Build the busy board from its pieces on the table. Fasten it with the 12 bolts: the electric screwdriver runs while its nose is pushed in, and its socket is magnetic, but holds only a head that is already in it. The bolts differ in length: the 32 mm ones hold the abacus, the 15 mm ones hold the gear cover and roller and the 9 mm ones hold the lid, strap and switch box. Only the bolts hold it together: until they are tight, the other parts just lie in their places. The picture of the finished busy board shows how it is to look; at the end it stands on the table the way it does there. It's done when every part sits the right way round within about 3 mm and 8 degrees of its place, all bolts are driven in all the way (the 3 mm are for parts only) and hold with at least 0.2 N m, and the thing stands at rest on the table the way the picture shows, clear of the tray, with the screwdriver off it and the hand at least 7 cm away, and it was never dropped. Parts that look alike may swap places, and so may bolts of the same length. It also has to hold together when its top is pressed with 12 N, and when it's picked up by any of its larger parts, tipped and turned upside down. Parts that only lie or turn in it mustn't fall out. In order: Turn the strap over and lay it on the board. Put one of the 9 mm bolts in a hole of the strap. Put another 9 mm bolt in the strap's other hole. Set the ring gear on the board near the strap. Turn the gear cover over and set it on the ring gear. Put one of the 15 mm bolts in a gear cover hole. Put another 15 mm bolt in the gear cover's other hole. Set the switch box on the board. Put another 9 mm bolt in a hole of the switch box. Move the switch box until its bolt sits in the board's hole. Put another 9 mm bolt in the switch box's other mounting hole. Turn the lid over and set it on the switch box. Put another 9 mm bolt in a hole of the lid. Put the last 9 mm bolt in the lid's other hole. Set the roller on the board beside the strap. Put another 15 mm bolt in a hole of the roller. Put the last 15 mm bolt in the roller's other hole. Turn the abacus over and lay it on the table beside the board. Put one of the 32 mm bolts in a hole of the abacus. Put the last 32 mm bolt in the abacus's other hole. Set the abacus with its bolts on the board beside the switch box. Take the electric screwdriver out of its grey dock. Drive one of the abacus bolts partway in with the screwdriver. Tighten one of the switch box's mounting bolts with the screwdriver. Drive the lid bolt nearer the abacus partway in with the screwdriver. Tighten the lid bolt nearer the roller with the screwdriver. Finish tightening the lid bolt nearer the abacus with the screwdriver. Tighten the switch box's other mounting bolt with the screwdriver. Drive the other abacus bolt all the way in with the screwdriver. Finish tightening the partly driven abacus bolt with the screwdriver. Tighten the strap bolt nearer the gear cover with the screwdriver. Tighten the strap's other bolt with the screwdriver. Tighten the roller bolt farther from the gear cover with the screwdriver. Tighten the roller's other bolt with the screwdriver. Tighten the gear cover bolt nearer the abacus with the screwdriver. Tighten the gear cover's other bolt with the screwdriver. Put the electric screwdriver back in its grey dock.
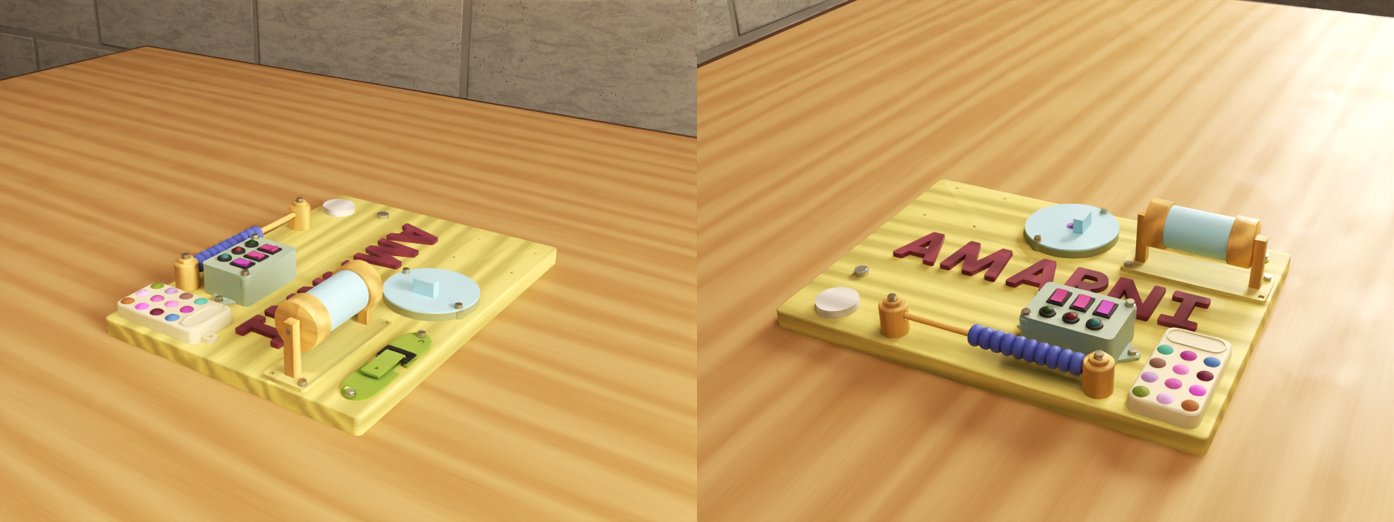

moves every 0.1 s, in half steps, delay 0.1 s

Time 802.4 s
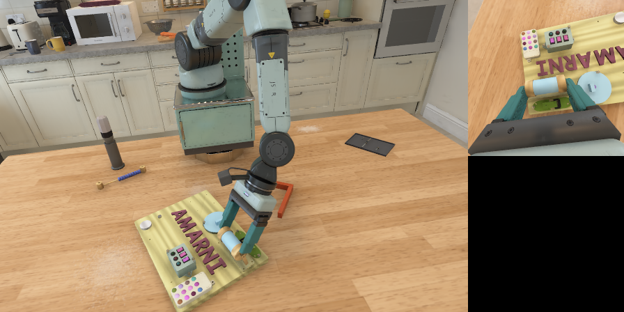C533 R491626364456585472446501584077e510503417

hold
hold
hold
hold
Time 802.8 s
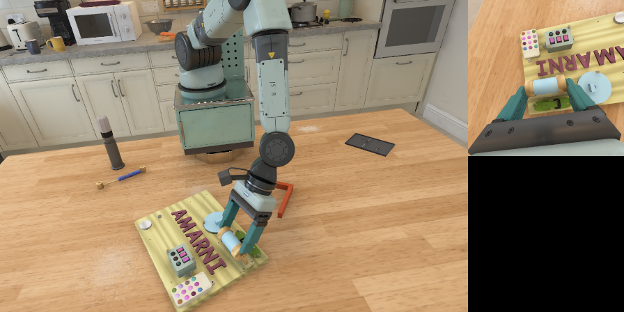C533 R491626364456585472446501584077e510503417

hold
hold
hold
hold
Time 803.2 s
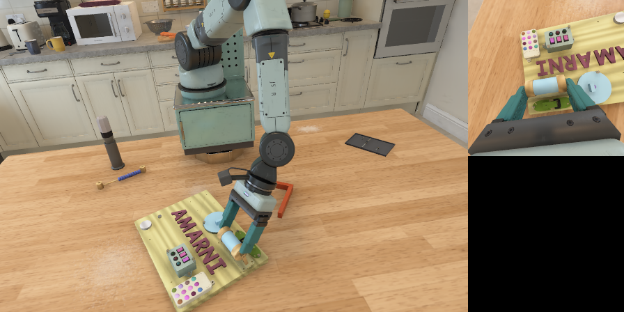C533 R491626364456585472446501584077e510503417

hold
hold
hold
hold
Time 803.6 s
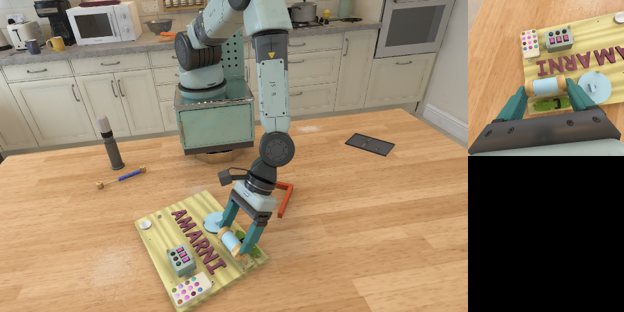C533 R491626364456585472446501584077e510503417

hold
hold
hold
hold
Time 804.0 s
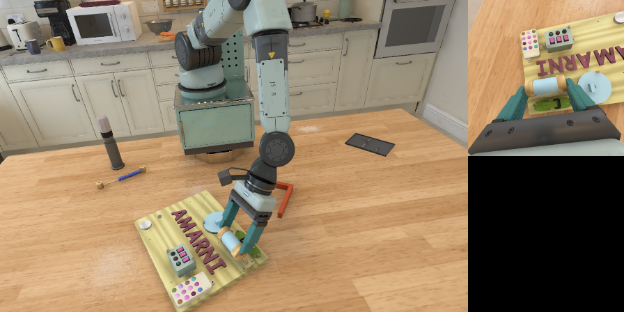C533 R491626364456585472446501584077e510503417

hold
hold
R502500499
hold
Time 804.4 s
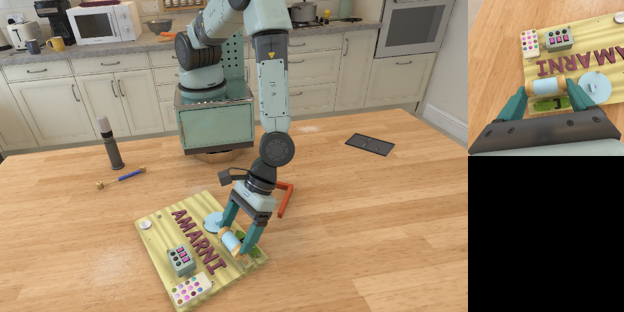C533 R491626364456585472446501584077e510503417

R501500497
R499502498
R500502500
R501502502
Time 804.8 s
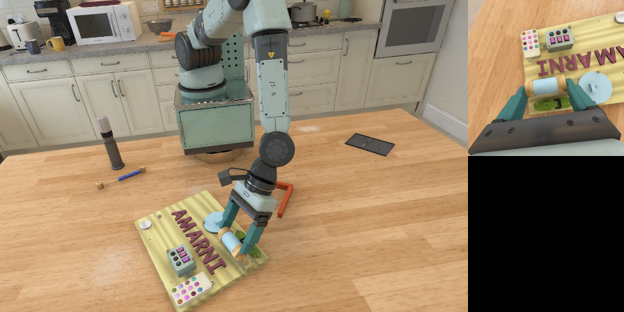C533 R491626363457585472446501584077e510503417

R503504505
R501504506
R499504507
R497504504
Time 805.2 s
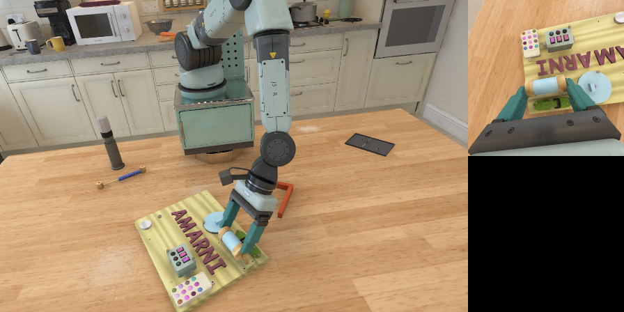C533 R491626364456585471446501584077e511503417

R496504502
R497506499
R498506496
hold
